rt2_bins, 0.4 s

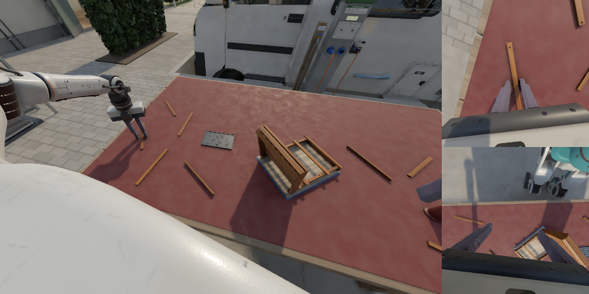R 371 -302 302, -1 0 -100, 0 100 0, 128. L 438 602 14, 0 0 -100, 66 -75 0, 26. Base. Head 25 50. Camera 140 33 535, 58 27 -77, 42 -91 0

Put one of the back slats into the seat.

0 128 128 128 128 128 128 0 128 128 125 128 128 128 202 128 128 128 128 128
